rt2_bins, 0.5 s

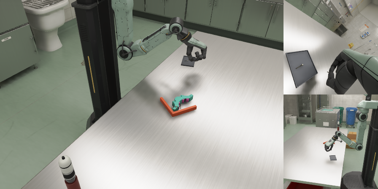R 479 97 815, 14 -11 -98, 82 57 5, 0, tips 22 48 129, 25 63 131, 8 52 86, -13 49 76. Base. Camera 694 -1130 1542, -33 71 -63, 91 41 -1

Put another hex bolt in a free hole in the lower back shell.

0 149 63 139 82 97 176 255 128 128 128 128 128 128 128 128 128 128 128 128 128 128 128
